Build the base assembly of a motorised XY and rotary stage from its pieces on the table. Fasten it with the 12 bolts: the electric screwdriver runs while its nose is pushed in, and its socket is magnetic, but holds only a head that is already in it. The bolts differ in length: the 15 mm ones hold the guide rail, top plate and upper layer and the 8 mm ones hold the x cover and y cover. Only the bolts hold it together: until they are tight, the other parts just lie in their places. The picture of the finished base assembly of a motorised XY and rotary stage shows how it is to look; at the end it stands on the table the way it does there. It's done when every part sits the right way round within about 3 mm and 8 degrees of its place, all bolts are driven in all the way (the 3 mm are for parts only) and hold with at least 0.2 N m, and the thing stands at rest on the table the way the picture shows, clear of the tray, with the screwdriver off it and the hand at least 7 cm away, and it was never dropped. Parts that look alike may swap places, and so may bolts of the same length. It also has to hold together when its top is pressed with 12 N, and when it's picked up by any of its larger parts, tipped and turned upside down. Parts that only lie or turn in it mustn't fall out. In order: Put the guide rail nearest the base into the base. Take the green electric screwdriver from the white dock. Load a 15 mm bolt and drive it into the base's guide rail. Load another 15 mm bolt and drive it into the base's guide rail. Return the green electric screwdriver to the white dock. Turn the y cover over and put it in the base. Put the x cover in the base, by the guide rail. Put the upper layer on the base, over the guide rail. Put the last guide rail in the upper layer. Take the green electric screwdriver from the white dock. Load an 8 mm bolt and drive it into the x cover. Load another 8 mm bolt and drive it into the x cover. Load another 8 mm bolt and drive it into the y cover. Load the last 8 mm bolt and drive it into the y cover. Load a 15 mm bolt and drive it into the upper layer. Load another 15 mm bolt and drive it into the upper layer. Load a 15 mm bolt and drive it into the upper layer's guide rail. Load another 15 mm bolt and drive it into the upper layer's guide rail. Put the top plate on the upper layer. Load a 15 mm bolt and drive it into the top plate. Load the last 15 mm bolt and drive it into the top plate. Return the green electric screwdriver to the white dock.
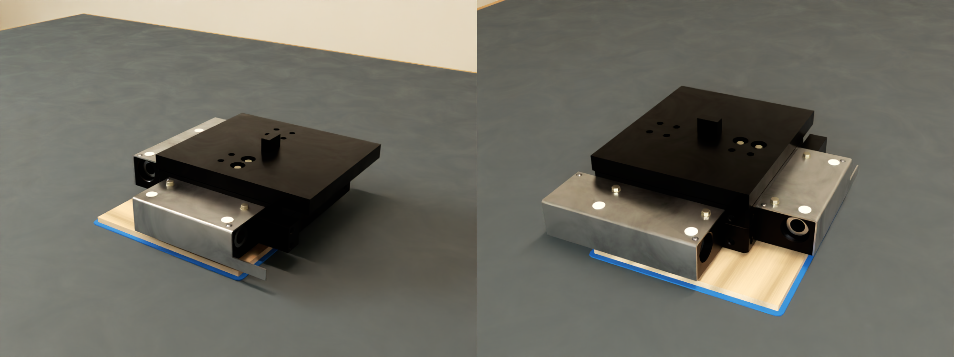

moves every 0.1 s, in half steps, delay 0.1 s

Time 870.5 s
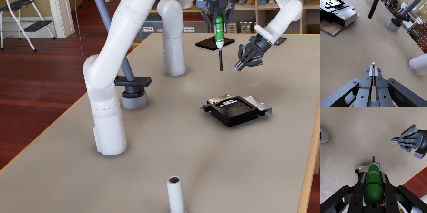C526 R539648693500600497594501533031e498561628 L555699716422555470445462574002e587605792

R504506528 L453512439456528496500
R504510526 L456516442457526495500
R502514521 L459518449460524496500
R501520513 L468522461469518497500
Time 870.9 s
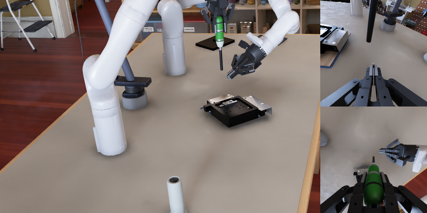C526 R539650698500600497594501533031e500563632 L547702705419550470459486590002e591614790

R500528506 L477526474478512498500
R501534502 L488524485489506498500
R501534502 L494522496496502500500
R503528501 L499514498
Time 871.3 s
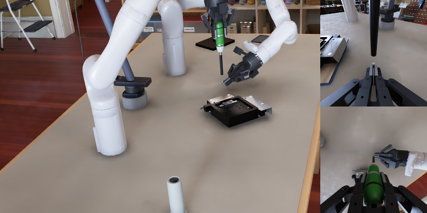C526 R539658700500600497594501533031e502565633 L543707700417547470466500594002e595626787

R500522500
R500512500 L503500501
R500506500
hold
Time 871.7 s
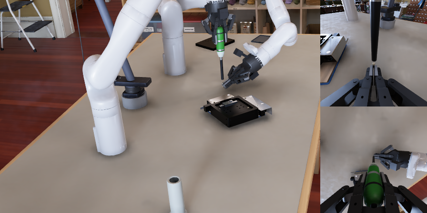C526 R539661700500600497594500533031e503566634 L543708700417546470466500594002e595626788

L500500500
hold
R500498500
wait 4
R500502500
R497508499
R497512497
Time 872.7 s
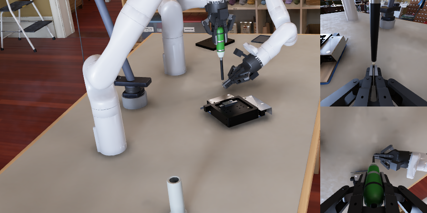C526 R539661700500600497594500533031e503566634 L543708700417546470466500594002e595626788

R499510498
R502504499
hold
hold
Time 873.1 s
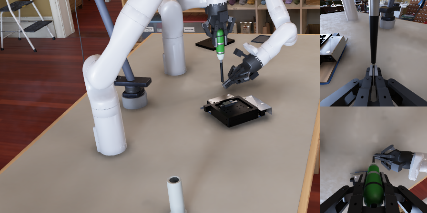C526 R539664699500600497594501533031e503566633 L543708700417546470466500594002e595626788

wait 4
R500502500
R500506500
hold
hold
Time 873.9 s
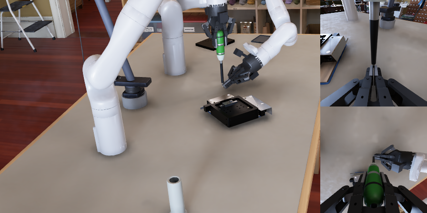C526 R539664699500600497594500533031e503566633 L543708700417547470466500594002e595626788

hold
L500498500
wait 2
R500500500500486500500
R500500500500464500500
R500500500500450500500
R500500500500444500500
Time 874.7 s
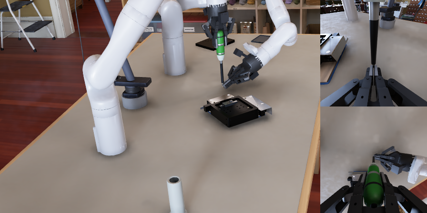C526 R539664699501600497590500544031e504566633 L543708700417547470466500594002e595626788

R500500500500444500500
R500500500500446500500
R502500499500446500500
R500498500498446501500
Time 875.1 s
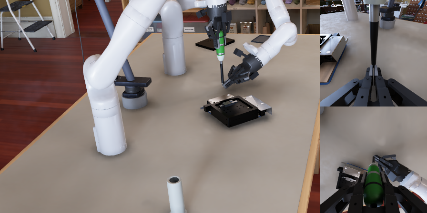C526 R539665699502600498562500579031e507568630 L543708700417546470466500594002e595626788

R502498499498468501500
R502498499498502501500
R502496499498518501500
hold
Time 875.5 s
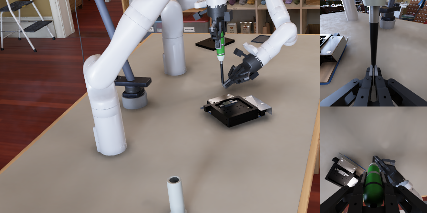C526 R540665699501600498550501587031e508569630 L543708700417546470466500594002e595626788

hold
hold
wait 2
L500502500499500498514
L500502500499500498504
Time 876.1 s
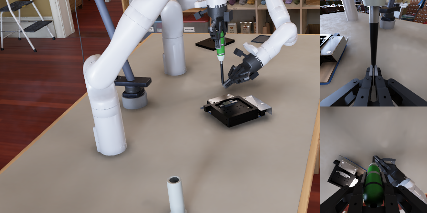C526 R539665699502600498552501585031e508569630 L543708700417546470466500594002e595626788

hold
hold
hold
hold
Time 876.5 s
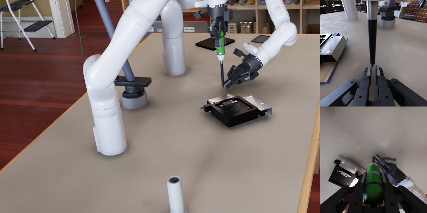C526 R539664699502600497552501585031e507569630 L543708700417547470466500594010e595626788

R500500500502500499500
hold
hold
hold
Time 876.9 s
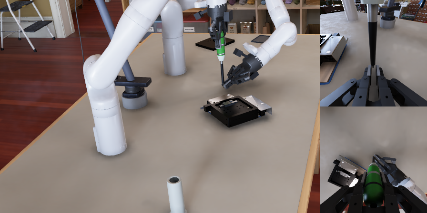C526 R540664699502600498552500585031e507569630 L543708700417547470466500594010e595626788

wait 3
R498494501
R498488501
R498474501
R500458500
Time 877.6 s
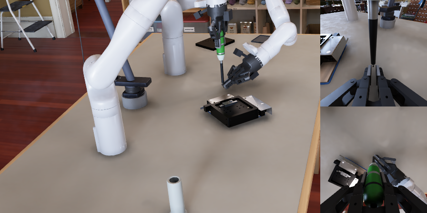C526 R539664699502600498552500585031e507568630 L543708700417547470466500594010e595626788

R501454502
R501464502
R500482500
R499490498
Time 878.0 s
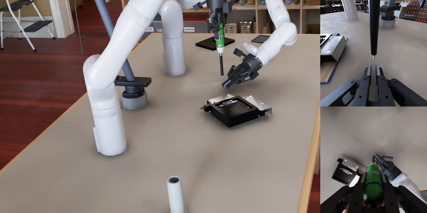C526 R539655699502600498552501585031e505566630 L543708700417547470466500594010e595626788

hold
R500498500
hold
hold
hold
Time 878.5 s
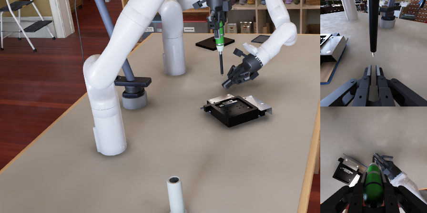C526 R539655699502600498552500585031e505566630 L543708700417547470466500594010e595626788

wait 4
R499496498 L503498501
R500488489500504500500 L511494507
R502480476500510500500 L519488512502500499500
R505476451500520500500 L527482526506498500500
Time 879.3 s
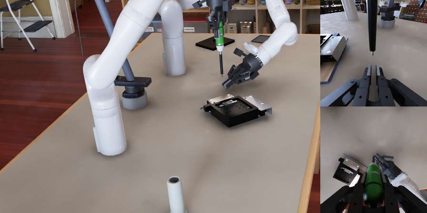C526 R539654698502600498554500584031e503565628 L544708701417547470466500594010e594625789

R506478427501530502500e481474443 L531478542510496498510
R508482407500538500500 L534478566518490495500
R504490398500540500500 L529476587526488494500
R501498395500542500500 L524478602529484493500
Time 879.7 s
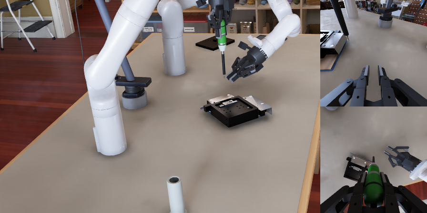C526 R540650685502600498569500573031e500560619 L550704709419550470462494592020e592618793

R504500392500544500500 L521478605531484492500
R504504398499542503500 L520480608531482492500
R503510407499538503500 L517482607531482490500
R503520430500530500500 L513486608531480490500
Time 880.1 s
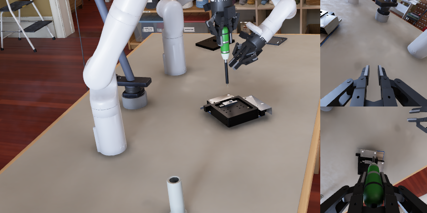C526 R541650663501600498587500549031e490553606 L555699731425561473451477584020e581601804

R504526454499520498500 L510488605531478490500
R503526475498510501500 L506490605531476490500
R500522489498504501500 L506492605531476490500
R501514497 L505490603528474489500
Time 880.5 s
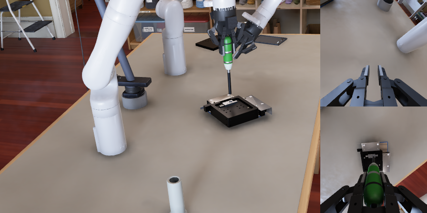C526 R541656652500600497594501534031e488552602 L557696756435573476434463566020e564582812

L504490606528474489500
R500500500 L499490610530472489500
L494492609529470487500
L491492611528466485500
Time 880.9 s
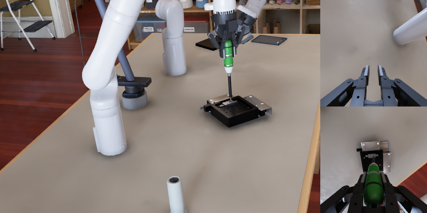C526 R542658652500600497594500534031e488552602 L557695778446582480420458543020e549570815

L490494609528466485500
L486494608528462485500
L483494607528460483500
L479492608527458481500
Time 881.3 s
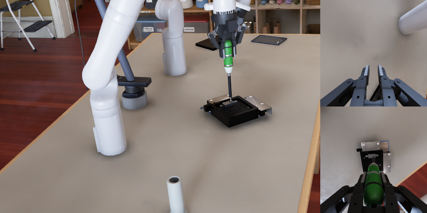C526 R542658652500600497594501534031e488552602 L555694798458589484410460516020e537563816

L479492607526456479500
L473494602526452477500
L469496598523450476500
L467500587520450475500
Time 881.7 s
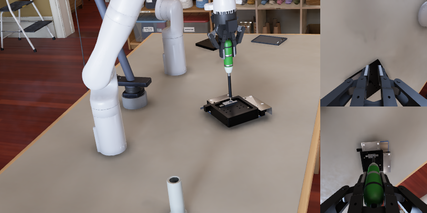C526 R542658652500600497594501534031e488552602 L551692820475596491406474479020e522555813

L468506579518452474500
L474514561513458478500
L477520545510466481500
L486522525506478487500
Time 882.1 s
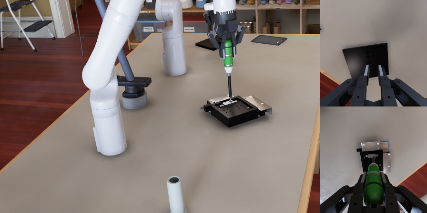C526 R542658652500600497594500534031e488552602 L544694838496600498418495443020e508551812

L492520512
L499514503501498497500
hold
L502502499
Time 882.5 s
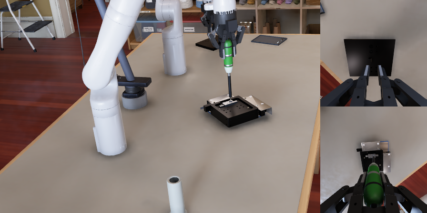C526 R542658652500600497594500534031e488552602 L542698840500600500422500437020e507552814

L502500499500500500500
hold
hold
hold
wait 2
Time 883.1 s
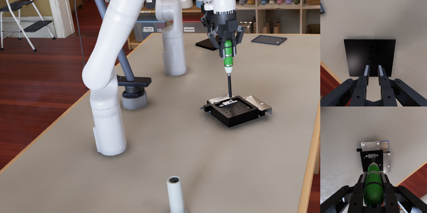C526 R542658652500600497594500534031e488552602 L542698840500600500422500437020e508552814

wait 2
R500500500
R500502500
R500504500
R500506500
R501506502
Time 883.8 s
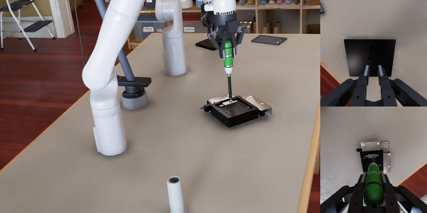C526 R542658652500600497594501534031e488552602 L542698840500600500422500437020e508552814

R501504502
R501502502
R502504499
R502504499
